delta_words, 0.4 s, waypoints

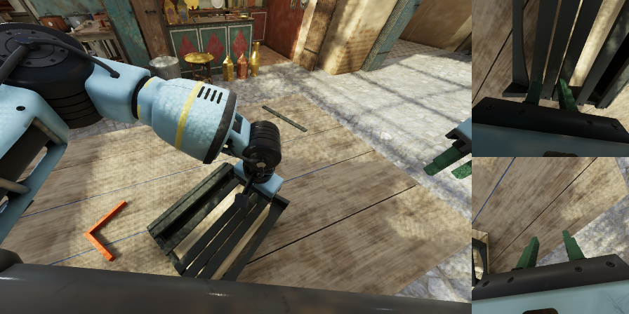R 461 279 204, 0 100 0, 99 0 -16, 46. L 54 415 214, 3 100 2, -75 1 66, 29. Base. Head 4 49. Camera 535, 0 75 66, 100 0 0

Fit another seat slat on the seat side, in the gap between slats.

R left 1 L up 24 tipaway 0 B500500500
